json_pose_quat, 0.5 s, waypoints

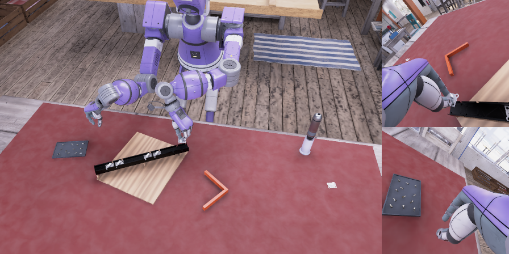R 577 -361 95, 0 0 -100, -25 -97 0, 9, tips 15 30 124, 15 63 125, 6 44 74, -10 40 66. L 615 53 120, 0 0 -100, -49 -87 0, 0, tips 16 -38 124, 16 -57 125, 7 -44 64, -10 -42 57. Base. Camera 1505 278 1082, -70 -15 -70, -20 98 -1
{"right": {"position": [0.577, -0.361, 0.095], "rotation": [0.002, 0.992, -0.124, 0.003], "gripper": 0.009, "thumb": [0.015, 0.030, 0.124], "index": [0.015, 0.063, 0.125], "middle": [0.006, 0.044, 0.074], "ring": [-0.010, 0.040, 0.066]}, "left": {"position": [0.615, 0.053, 0.120], "rotation": [0.002, 0.967, -0.255, -0.001], "gripper": 0.000, "thumb": [0.016, -0.038, 0.124], "index": [0.016, -0.057, 0.125], "middle": [0.007, -0.044, 0.064], "ring": [-0.010, -0.042, 0.057]}, "base": [0.000, 0.000, 0.000]}

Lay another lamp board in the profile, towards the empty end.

{"right": {"position": [0.577, -0.361, 0.094], "rotation": [0.001, 0.992, -0.124, 0.002], "index": [0.015, 0.063, 0.126], "middle": [0.006, 0.043, 0.074], "ring": [-0.010, 0.040, 0.065]}, "left": {"position": [0.616, 0.025, 0.093], "rotation": [0.000, 0.992, -0.125, -0.001], "thumb": [0.017, -0.045, 0.122], "index": [0.017, -0.050, 0.123], "middle": [0.007, -0.044, 0.065]}}
